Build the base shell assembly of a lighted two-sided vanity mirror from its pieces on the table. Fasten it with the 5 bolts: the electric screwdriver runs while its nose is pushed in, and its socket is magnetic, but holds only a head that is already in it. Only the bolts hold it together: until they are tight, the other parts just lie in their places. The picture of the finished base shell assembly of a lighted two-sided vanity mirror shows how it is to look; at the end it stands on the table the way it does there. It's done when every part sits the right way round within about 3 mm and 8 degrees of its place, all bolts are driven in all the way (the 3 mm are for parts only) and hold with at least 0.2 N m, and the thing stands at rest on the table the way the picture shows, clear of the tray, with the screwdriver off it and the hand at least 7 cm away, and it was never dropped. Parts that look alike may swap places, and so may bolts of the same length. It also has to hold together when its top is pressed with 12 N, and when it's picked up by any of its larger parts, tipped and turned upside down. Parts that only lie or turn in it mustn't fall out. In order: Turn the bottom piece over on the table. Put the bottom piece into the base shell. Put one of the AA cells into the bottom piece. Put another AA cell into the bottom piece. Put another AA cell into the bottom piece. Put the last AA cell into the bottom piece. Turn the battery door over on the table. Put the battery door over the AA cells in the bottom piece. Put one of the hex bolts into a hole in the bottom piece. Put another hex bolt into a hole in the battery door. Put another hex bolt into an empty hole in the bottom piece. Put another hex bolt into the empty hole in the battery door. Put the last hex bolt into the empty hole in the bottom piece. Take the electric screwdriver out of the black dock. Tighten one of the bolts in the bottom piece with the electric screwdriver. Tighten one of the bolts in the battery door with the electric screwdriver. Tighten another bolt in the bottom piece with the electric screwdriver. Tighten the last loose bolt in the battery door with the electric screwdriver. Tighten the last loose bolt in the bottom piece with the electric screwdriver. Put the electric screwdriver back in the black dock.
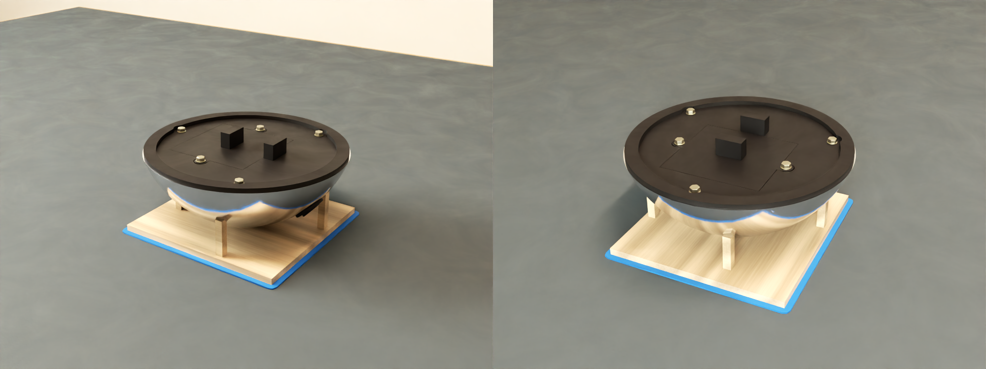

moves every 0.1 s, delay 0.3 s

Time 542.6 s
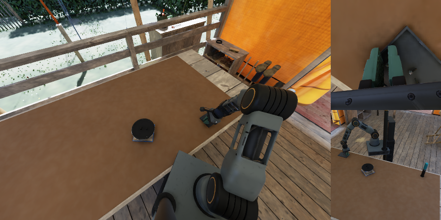C556 R574682345467594501507501600011e573566299 E525556

hold
hold
R500500500500500500489
hold
hold
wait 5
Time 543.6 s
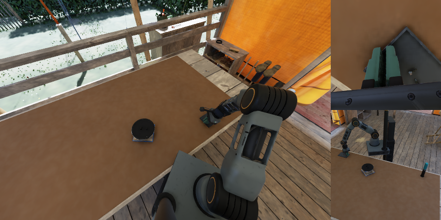C556 R574682345467595501507501600006e573566299 E525556

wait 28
R500498500
R499491499
R495484497500500502500
R482481493498497507500
R467483489495495512500
R455485485494493517500
R449488482494493519500
R447489480495493521500
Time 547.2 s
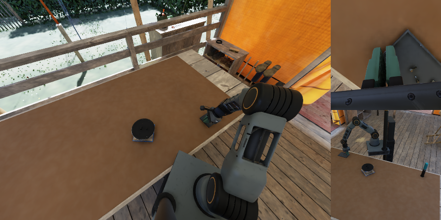C556 R569676344462592499504503600006e570561297 E525556

R447489481495493521500
R447489481495494521500
R447489481496495521500
R448489482497496520500
R448488481497497520500
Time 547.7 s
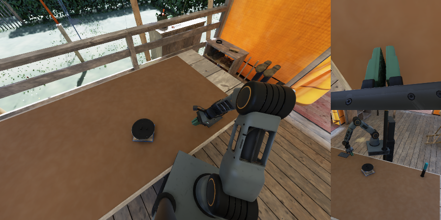C556 R543670334434574484489511599006e564561298 E525556

R447488481497498520500
R447488481498499519500
R448489482499500519500
R449489482499501518500
R450489483500502518500
